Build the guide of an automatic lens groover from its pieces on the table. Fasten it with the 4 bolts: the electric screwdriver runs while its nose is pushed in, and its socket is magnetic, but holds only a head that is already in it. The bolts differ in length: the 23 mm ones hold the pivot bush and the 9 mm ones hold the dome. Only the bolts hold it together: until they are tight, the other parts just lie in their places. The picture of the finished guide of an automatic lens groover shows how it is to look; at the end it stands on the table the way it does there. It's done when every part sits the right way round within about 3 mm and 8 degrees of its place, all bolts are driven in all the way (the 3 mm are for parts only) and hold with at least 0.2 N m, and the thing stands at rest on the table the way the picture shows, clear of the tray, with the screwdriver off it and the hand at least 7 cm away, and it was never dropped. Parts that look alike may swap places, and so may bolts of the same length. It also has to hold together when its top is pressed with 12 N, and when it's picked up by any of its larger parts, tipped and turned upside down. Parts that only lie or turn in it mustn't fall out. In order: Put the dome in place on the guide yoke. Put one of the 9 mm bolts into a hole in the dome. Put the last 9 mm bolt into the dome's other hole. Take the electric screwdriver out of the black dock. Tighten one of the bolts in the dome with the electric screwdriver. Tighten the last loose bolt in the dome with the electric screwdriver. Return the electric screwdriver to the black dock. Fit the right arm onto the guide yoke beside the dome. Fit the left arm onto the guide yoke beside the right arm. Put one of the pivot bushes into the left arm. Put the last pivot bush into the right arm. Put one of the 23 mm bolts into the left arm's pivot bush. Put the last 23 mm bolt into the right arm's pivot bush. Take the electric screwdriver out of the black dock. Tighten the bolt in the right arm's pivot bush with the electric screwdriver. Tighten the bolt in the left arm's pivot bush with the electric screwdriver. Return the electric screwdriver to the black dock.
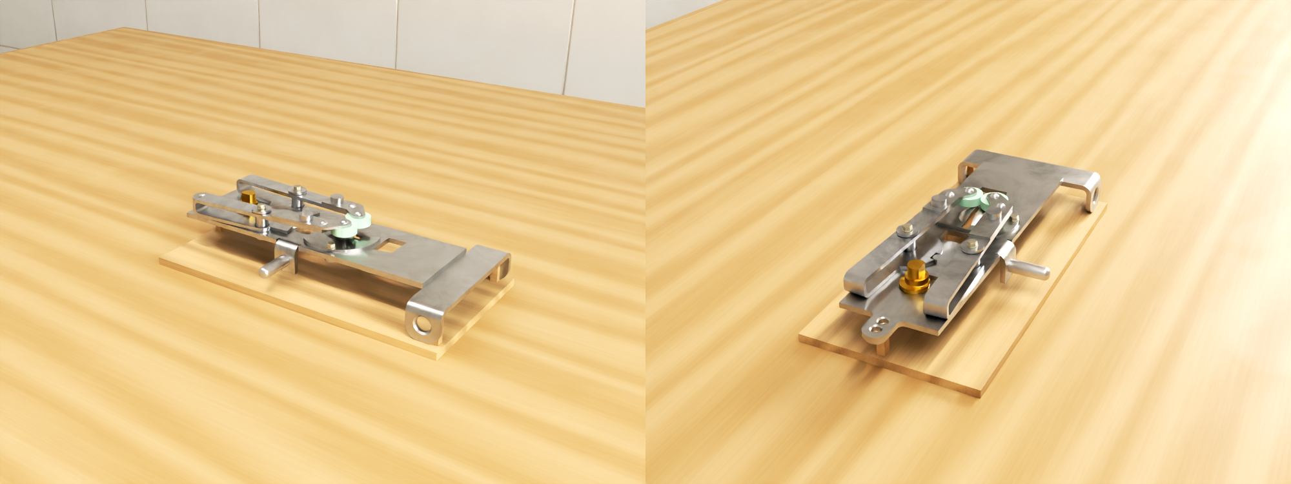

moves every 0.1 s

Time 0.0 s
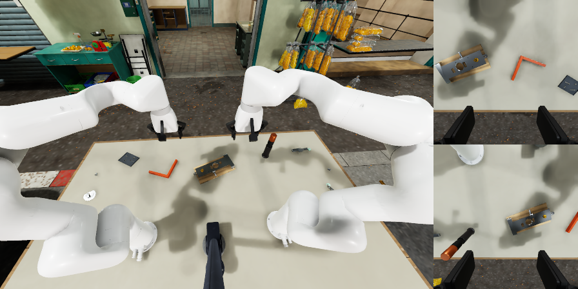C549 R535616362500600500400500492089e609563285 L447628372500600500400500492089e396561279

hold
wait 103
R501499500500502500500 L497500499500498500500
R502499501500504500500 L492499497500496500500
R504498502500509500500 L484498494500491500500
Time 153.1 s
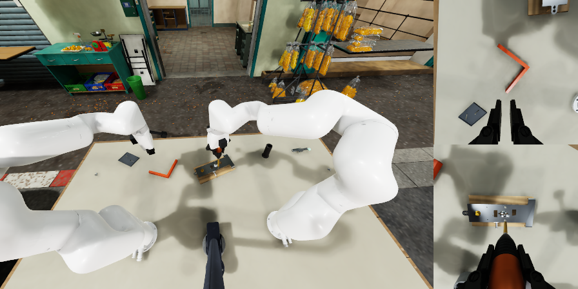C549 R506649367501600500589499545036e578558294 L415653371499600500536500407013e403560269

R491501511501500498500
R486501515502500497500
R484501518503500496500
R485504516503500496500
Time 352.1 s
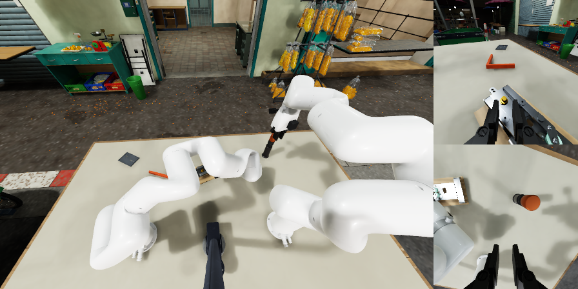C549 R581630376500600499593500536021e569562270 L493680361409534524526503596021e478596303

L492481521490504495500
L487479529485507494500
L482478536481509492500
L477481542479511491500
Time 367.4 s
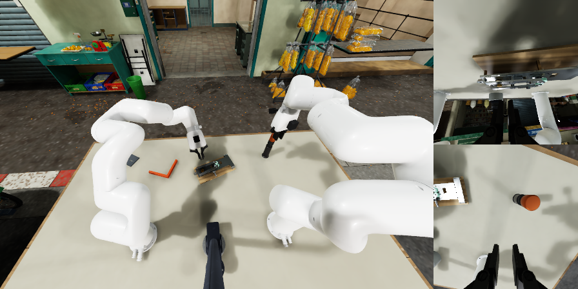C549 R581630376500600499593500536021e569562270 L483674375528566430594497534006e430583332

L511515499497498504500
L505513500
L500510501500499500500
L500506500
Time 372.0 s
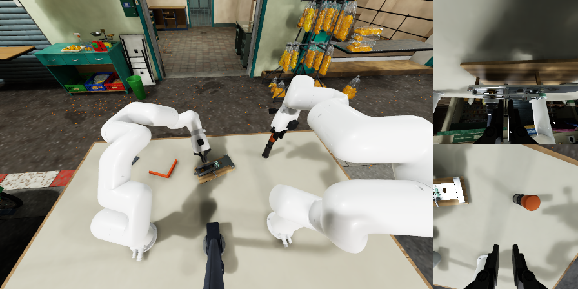C549 R581630376500600499593500536021e569562270 L486681375527565429593501536006e432586335

L499503499
L499504499
L500503500
hold
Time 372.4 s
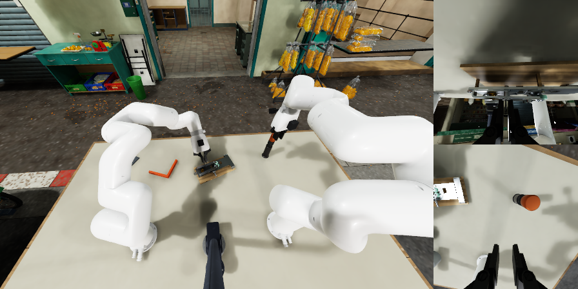C549 R581630376500600499593500536021e569562270 L486682375527565429593501536006e432587335

hold
hold
hold
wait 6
L500502500
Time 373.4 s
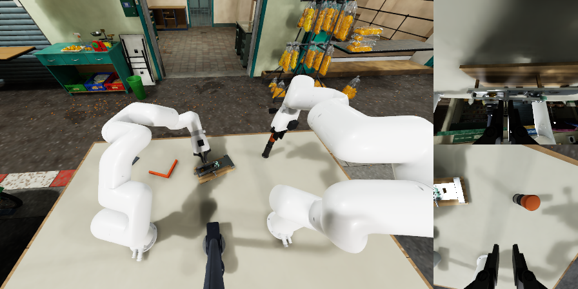C549 R581630376500600499593500536021e569562270 L486682375527565429593501536006e432587335

L500504500
L500505500
L500504501
L500503501
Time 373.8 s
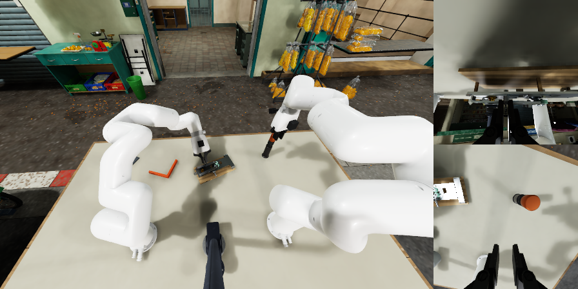C549 R581630376500600499593500536021e569562270 L486684375527565429593501536006e433588336

hold
hold
hold
hold
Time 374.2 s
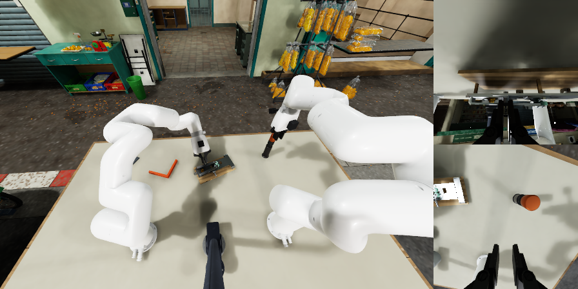C549 R581630376500600499593500536021e569562270 L486684375527565429593501536006e433588336

hold
hold
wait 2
L500500500500500500507
hold
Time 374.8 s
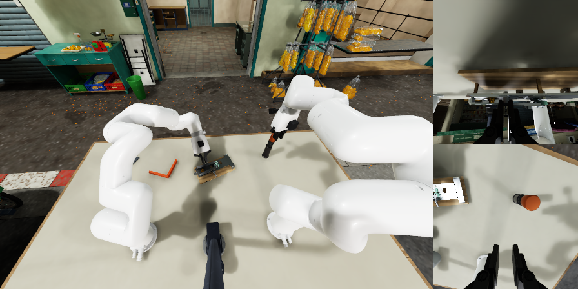C549 R581630376500600499593500536021e569562270 L486684375527565429593501536007e433588336

hold
hold
hold
hold
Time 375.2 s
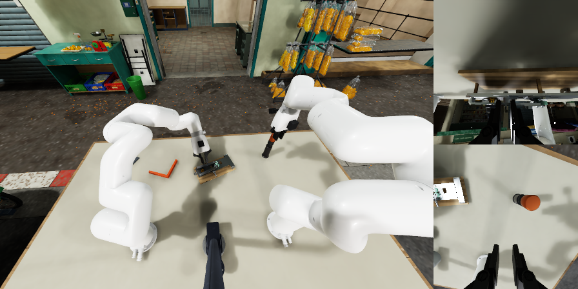C549 R581630376500600499593500536021e569562270 L486684375527565429593501536014e433588336

hold
hold
hold
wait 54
L500499500
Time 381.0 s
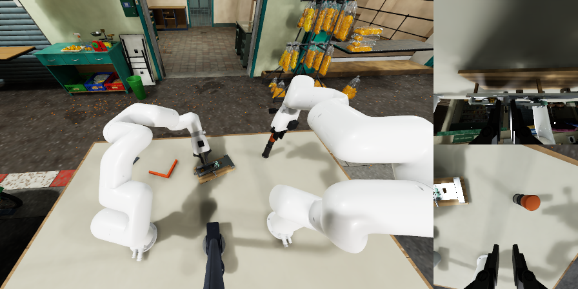C549 R581630376500600499593500536021e569562270 L486684375527565429593501536014e433588336

L499495500
L497490500501501499500
L491485501502502496500
L484483501504504491500
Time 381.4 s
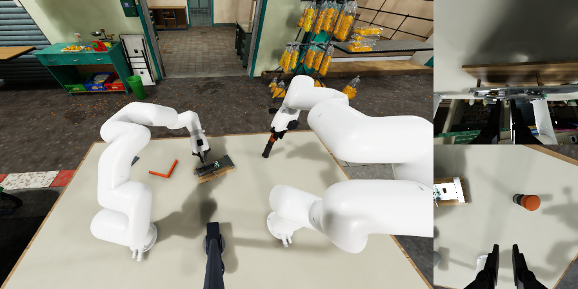C549 R581630376500600499593500536021e569562271 L484680375527565429594498535014e432586334

L473484503507507486500
L465486504510510482500
L457491504511512480500
L453493505512513478500
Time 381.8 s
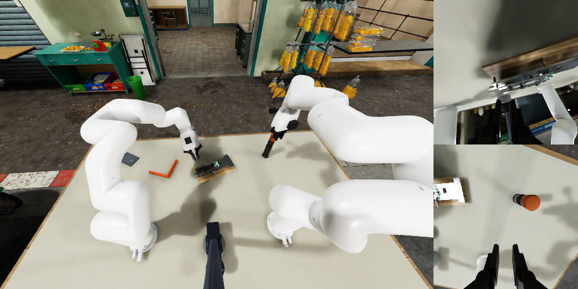C549 R581630376500600499593500536021e569562271 L470675376534567434594472521014e423579329

L452495504513513478500
L450496505514513478500
L450497506515513478500
L453498504515513479500
